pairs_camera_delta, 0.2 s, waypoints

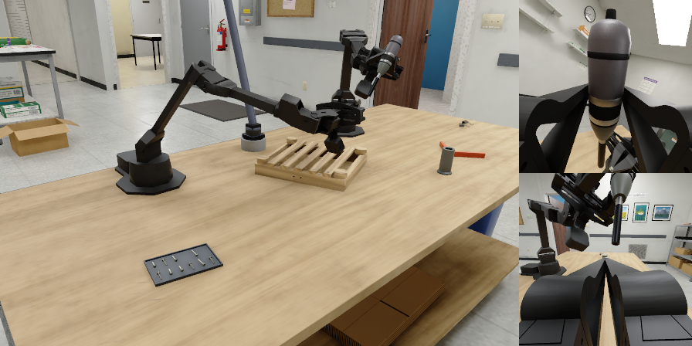R 289 -201 1170, 73 -34 59, 67 21 -71, 0. L 376 -338 1161, 1 7 -100, -90 -44 -4, 35. Camera 512, 0 -93 -37

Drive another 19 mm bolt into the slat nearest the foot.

R: position x=-7 y=+19 z=+0 rotation rx=+5.0 ry=+5.7 rz=-1.5 | L: position x=+0 y=+0 z=+0 rotation rx=-0.2 ry=+0.0 rz=+0.1 grip=-10
